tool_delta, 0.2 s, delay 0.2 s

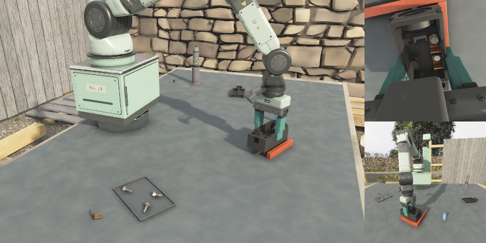R 262 416 873, 0 100 0, 69 0 -72, 60. Camera 476, 0 40 92, 100 1 0

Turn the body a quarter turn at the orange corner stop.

R506489458500500537490
